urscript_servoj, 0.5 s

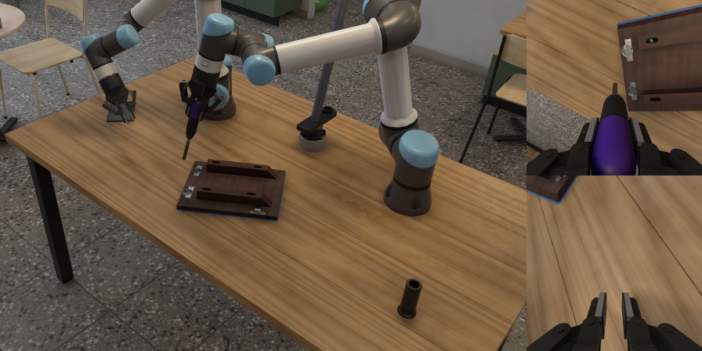R joints -51 2 128 101 68 63, 417 -512 851, 0 58 -81, 86 -41 -29, 16. L joints 41 16 87 117 87 65, 457 -122 1039, 16 -20 -97, -39 89 -25, 31. Camera 1465 943 1866, -64 -50 -59, -64 77 4
servoj([-0.8961, 0.0407, 2.2306, 1.7632, 1.1951, 1.1073]) # right
rq_move(207) # right
servoj([0.7177, 0.2749, 1.5193, 2.0507, 1.5172, 1.1411]) # left
rq_move(162) # left

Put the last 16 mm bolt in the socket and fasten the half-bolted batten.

servoj([-1.0815, -0.0756, 2.3777, 1.9748, 1.2383, 1.6301]) # right
rq_move(221) # right
servoj([0.6146, 0.3097, 1.4164, 1.7510, 1.5611, 1.1376]) # left
rq_move(192) # left
